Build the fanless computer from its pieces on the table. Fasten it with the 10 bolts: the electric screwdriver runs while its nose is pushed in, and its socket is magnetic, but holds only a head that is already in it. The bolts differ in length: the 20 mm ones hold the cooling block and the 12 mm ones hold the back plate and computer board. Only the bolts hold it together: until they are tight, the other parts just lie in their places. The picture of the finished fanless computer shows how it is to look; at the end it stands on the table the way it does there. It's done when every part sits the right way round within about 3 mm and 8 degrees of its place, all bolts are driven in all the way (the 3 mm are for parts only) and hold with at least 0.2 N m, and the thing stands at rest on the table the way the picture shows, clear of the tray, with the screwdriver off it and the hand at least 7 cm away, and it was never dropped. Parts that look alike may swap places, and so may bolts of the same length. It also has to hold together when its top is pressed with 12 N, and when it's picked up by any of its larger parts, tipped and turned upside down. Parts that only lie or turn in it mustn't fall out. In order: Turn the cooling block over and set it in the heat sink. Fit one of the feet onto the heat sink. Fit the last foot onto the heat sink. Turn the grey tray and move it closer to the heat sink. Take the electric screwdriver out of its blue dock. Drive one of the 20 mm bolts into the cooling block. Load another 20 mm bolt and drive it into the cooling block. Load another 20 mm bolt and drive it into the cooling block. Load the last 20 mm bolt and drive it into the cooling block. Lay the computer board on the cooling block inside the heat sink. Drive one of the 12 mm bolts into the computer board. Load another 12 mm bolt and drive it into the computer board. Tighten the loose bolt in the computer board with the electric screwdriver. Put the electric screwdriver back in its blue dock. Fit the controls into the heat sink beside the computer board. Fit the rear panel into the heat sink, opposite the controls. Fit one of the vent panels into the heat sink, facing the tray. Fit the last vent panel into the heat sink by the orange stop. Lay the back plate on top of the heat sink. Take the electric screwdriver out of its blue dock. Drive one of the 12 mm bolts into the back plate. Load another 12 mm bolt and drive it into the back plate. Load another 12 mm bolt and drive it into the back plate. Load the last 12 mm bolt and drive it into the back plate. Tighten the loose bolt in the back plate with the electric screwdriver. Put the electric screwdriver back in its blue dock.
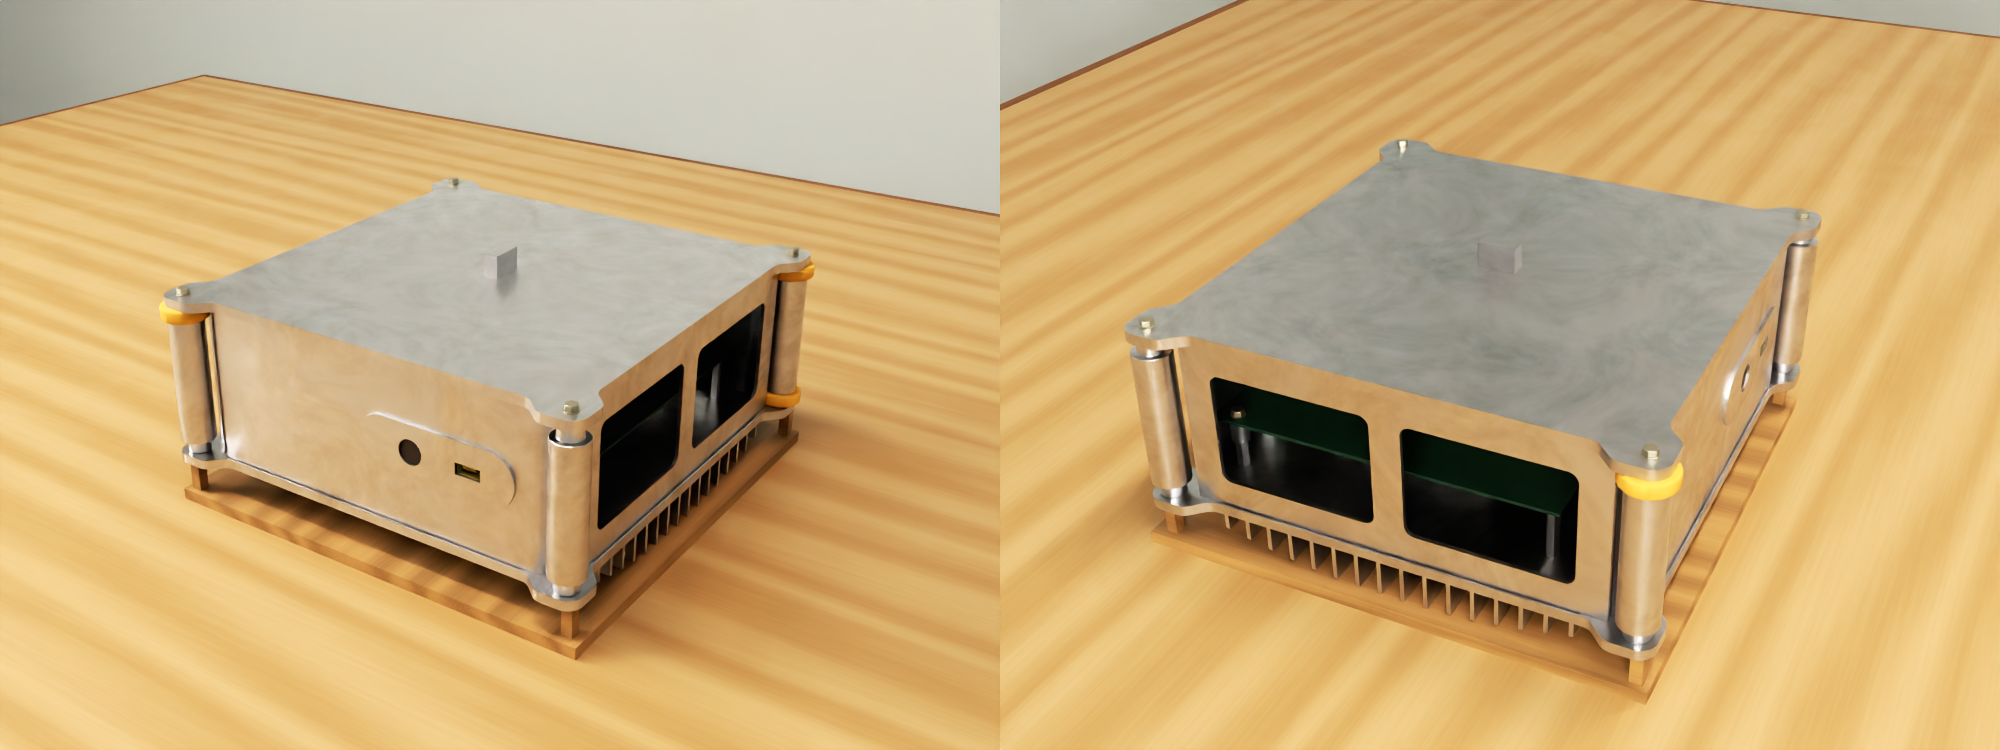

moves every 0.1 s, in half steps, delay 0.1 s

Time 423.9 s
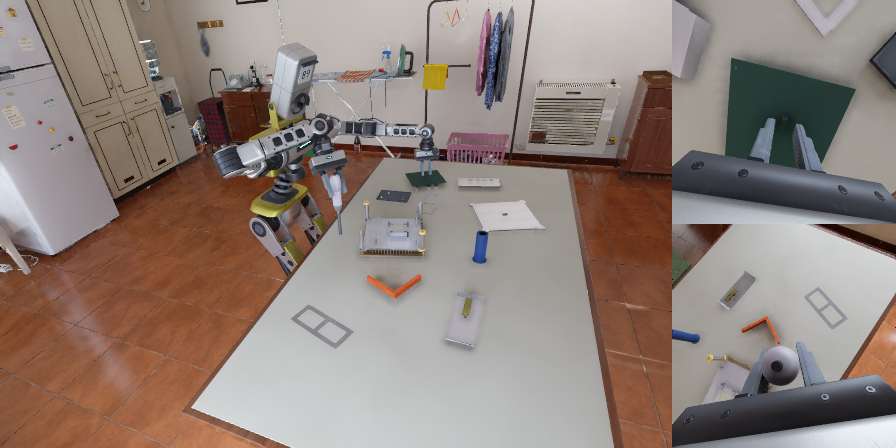C531 R491639524524582449409500458035e414603521 L595711697500600495400499494026e529655728

L500514500
L500506500
L500506500
hold
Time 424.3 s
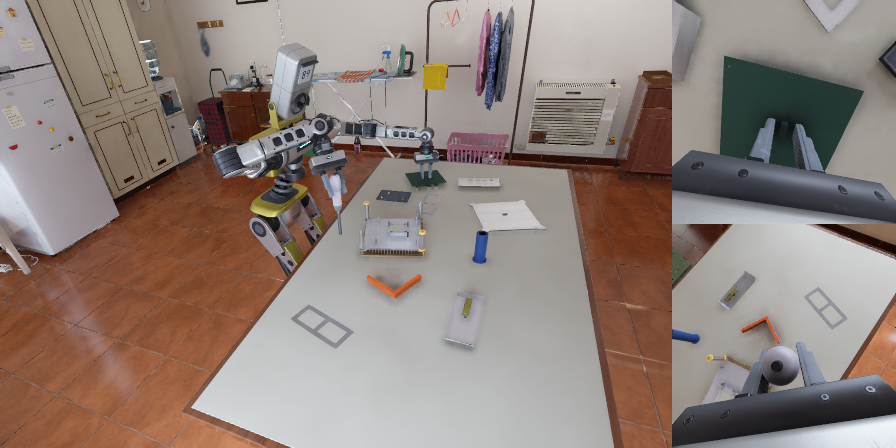C531 R491639524524582449409500458035e414603521 L595714697500600495400499494026e529656728

hold
L500500500500500500474
hold
hold
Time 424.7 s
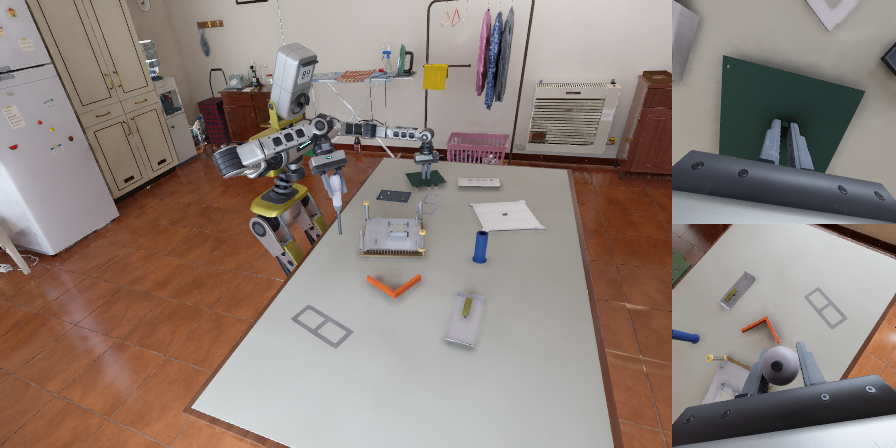C531 R491639524524582449409500458035e414603521 L595715697500600495400499494007e529656728

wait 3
L500498500
L500490500
L500478500
L500468502
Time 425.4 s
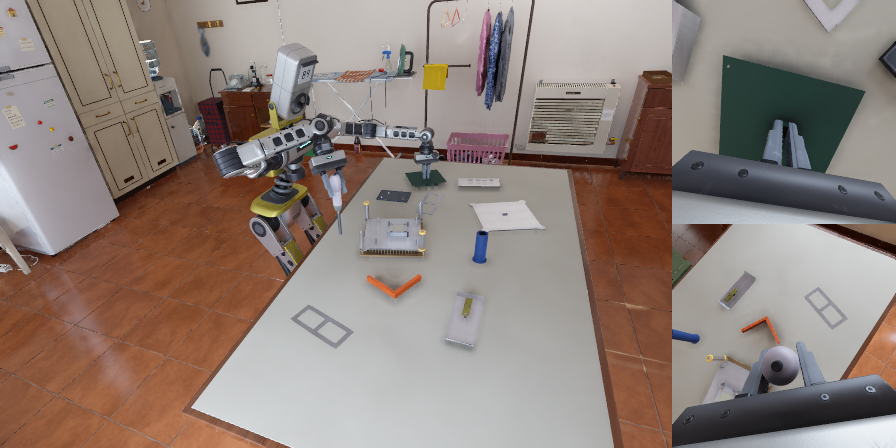C531 R491639524523582448409500458035e414603521 L595713697500600495400499494007e529656728

L502464502
L502470500
L500480500
L498490500
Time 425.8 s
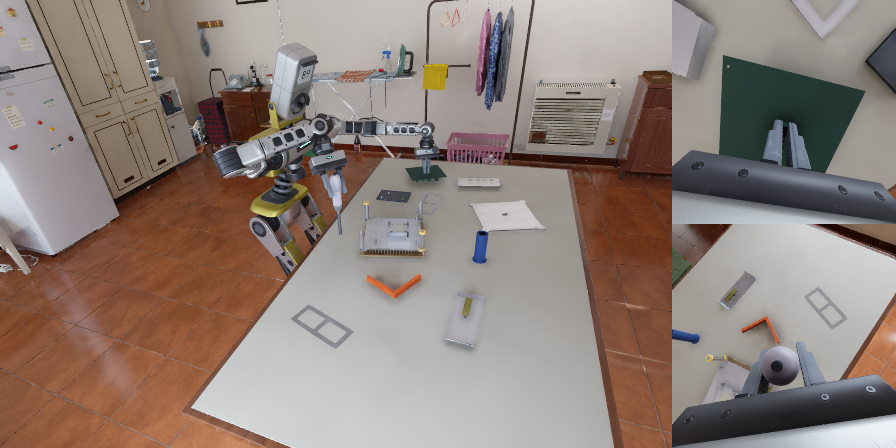C531 R491639524524582448409500458035e414603521 L595707697500600495400499494007e529654728

hold
L500498500
hold
L500500500
